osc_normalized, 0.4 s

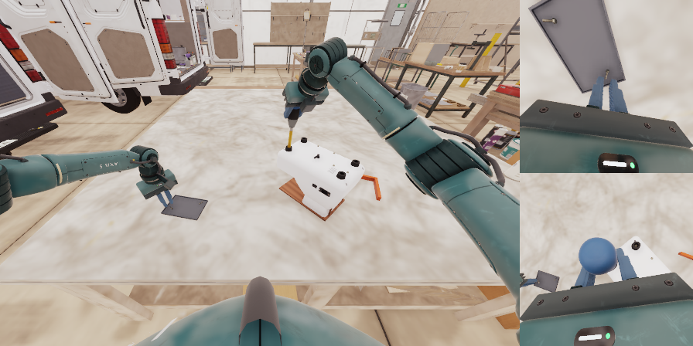R 673 -108 329, 59 16 -79, 25 -97 -1, 36. L 549 352 35, 0 0 -100, -71 70 0, 12. Base. Head 0 40. Camera 114 0 544, 77 0 -64, 0 -100 0

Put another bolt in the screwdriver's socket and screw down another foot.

[-0.007, 0.003, 0.000, 0.000, 0.000, 0.000, 0.52, 0.000, 0.000, 0.000, 0.000, 0.000, 0.000, 0.79, 0.000, 0.000, 0.000, 0.000, 0.000]
